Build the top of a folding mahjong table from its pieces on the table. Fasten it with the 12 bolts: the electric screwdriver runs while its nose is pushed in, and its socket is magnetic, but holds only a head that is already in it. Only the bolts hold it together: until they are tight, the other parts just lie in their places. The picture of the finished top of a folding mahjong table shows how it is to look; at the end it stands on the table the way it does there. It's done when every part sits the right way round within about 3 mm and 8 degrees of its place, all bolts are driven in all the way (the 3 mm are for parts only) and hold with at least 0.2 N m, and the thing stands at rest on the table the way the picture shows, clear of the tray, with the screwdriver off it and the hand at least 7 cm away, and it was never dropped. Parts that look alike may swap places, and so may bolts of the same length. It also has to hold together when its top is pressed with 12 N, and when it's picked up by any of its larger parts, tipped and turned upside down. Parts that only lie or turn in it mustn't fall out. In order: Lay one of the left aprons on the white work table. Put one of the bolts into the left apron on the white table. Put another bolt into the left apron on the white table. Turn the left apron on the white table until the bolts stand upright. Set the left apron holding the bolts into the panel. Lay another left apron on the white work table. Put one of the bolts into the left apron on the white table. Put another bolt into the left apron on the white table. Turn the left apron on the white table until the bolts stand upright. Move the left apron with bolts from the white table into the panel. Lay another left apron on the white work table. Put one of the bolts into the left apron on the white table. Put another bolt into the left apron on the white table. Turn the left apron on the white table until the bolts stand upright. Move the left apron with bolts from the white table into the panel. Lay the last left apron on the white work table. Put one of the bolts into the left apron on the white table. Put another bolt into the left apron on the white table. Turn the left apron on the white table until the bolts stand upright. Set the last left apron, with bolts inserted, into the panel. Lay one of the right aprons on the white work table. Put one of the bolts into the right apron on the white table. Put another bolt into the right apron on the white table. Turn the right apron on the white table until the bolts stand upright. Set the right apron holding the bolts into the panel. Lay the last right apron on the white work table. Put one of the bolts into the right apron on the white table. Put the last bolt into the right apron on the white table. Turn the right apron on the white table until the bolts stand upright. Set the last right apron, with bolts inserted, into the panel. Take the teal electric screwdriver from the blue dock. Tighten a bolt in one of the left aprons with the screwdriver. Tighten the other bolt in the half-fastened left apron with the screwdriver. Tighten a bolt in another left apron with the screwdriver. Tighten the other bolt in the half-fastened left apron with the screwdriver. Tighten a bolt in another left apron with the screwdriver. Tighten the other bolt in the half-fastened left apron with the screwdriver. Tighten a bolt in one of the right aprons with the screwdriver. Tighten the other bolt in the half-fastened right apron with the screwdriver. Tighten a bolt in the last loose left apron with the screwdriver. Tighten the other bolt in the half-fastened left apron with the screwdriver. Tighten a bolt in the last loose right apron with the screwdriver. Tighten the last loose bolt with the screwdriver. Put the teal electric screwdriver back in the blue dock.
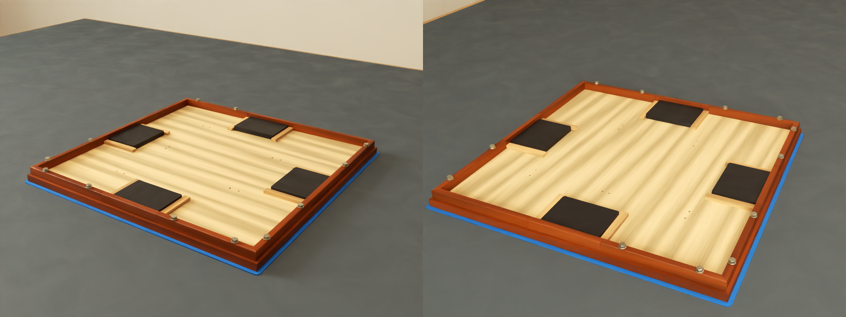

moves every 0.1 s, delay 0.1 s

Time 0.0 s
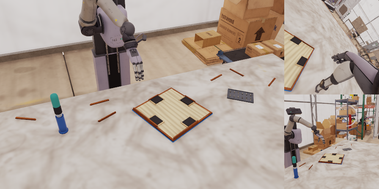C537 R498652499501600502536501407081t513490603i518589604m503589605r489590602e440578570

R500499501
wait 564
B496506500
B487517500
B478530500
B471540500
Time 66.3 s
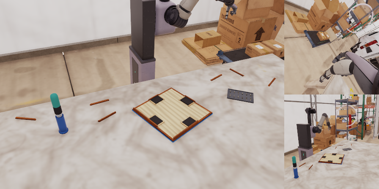C537 R657660693499600500576501564029t514508604i514563592m505536562r491534555e596579628

R486527444500469500500t499500488i501495500
R487528444500469500500t500509491i500496500
R488528444500469500500t501510494i500498500
R488528443500469500500t501509497
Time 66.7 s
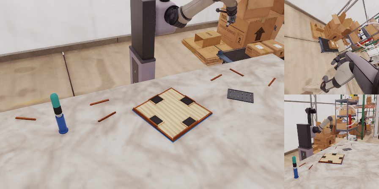C537 R653668676499600501552500586023t513511592i514557592m505536562r491534555e601590605

R488527443500469500500t501510499
R489526443499469500500t500502499i501495498
R489526443499469500500t500508497i502489495m500500498r500500498
R488527443499469501500t501514494i503484491m500500497
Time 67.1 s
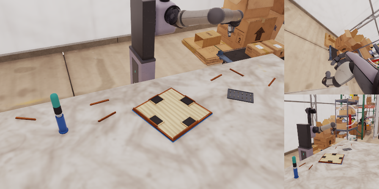C537 R650677656499600501517499599013t514520590i515553591m505536562r491534555e599614581

R487527443499468501500t501514495i502489494r500500498
R487527443499468501500t500498502i498510505m500500502r500500502
R488526443500469500500i497514507m500500502
R488526443499470500500t500492504m500500502
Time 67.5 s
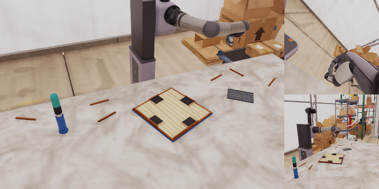C537 R646687636499600501479499598001t515529588i516548589m505536561r491534554e594629573

R488525444499470500500
R489523450499473501500
R491519458499477501500
R494514469499483500500
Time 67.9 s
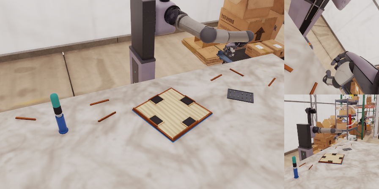C537 R642696616499600502444498583010t515523591i514556591m505536562r491534556e591636571

R496509479499488500500
R497504488
hold
hold
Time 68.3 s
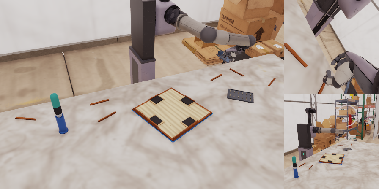C537 R641699610499600502436498577010t515523591i514556591m505536562r491534556e591636571

R500499501499500500500
R500499501
hold
hold
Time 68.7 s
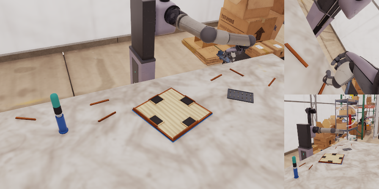C537 R641699610499600501436499577010t515523591i514556591m505536562r491534556e591636571

R499501501e500504500
R499508501e500510500
R499517501e500519500
R500526501e500527500
R500531500e500533500
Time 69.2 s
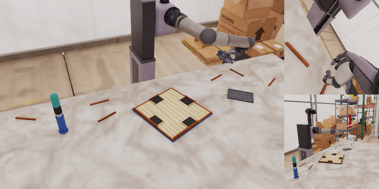C537 R641704610499600501436499577010t515523591i514556591m505536562r491534556e591641571

R500533500e500535500
R500531500e500533500
R500525501e500526500
R500515501
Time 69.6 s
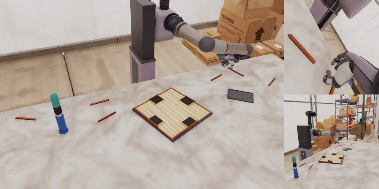C537 R641714610499600501436499577010t515523591i514556591m505536562r491534556e591650571

hold
hold
hold
hold
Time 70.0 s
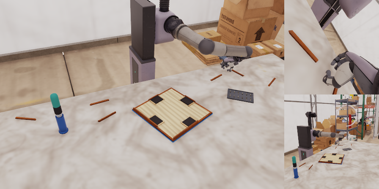C537 R641717610499600501436499577010t515523591i514556591m505536562r491534556e591654571

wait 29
R496500498
R490501493
R480503485
R469506477500501500500
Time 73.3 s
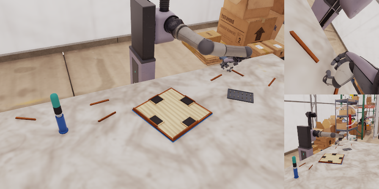C537 R640717609499600501436499577010t515523591i514556591m505536562r491534556e590654570

R462508471
R459508468
R467509474
R479511485
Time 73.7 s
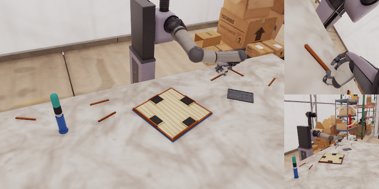C537 R627720599500600501437499577011t515523591i514556591m505536562r491534556e572667565

R491510494
R497507499
R500504501
R500502501
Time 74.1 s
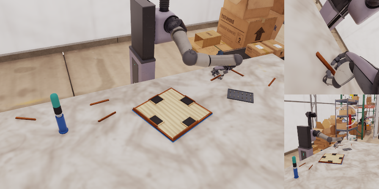C537 R624723596499600501437499577011t515523591i514556591m505536562r491534556e570668565

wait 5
Rt499500500
hold
R500501501i500500501
R500502501499501500500t500501500
Rt500503499i500497499r500500499
Rt501506498i501495498m500500498r500500497
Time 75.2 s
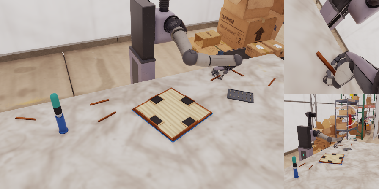C537 R624723596499600500437499578010t514523590i515555591m505536562r491534556e570668565

R500502500500500500500t501507498i501494498m500500497
hold
Rm500500497r500500498
R500501501t500503500i500498500r500500498
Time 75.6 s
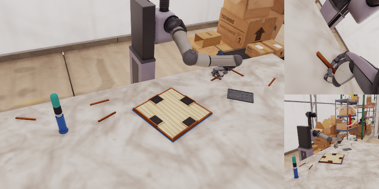C537 R624724596499600500437499578001t515529588i515550589m505536559r491534553e570668565

Ri500497500m500500497r500500498
R500502501t500503500r500500498
Rm500500497r500500498
R500502501t500504499i500496499r500501498
Rr500501498
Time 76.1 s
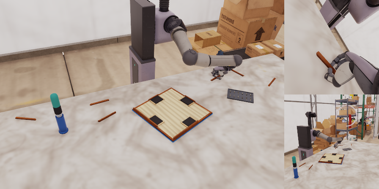C537 R624724596499600500437499578000t515530589i515549590m505536555r491534549e570668565

Ri501496499m500501499
Rr500501499
Rt501505499m500501499r500501499
hold
Ri500496499
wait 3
R500502501
R500500501
R500497501
R500493501i501495498
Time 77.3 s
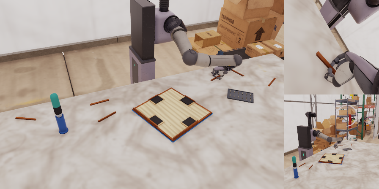C537 R624724596499600500437499578001t515530589i515549590m505537553r491536547e570668565

R500489501t500506498
R500487501i501494498
R500487501
R500490501i501494497
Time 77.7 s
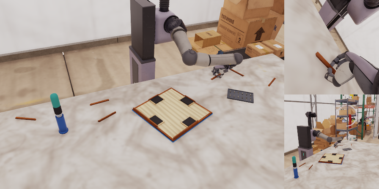C537 R624720596500600500437499578000t515530590i515549591m505537553r491536547e569668564

R500493501t501506497
hold
hold
hold
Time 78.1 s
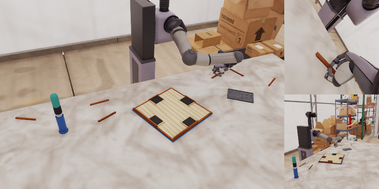C537 R624718596499600500437499578000t515530590i515549591m505537553r491536547e569668564

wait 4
R500497500
R499495501
hold
hold
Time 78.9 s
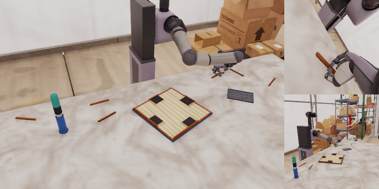C537 R624717596499600500437499578000t515530590i515549591m505537553r491536547e569668564

hold
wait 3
B503500500
B514499500
B529499499
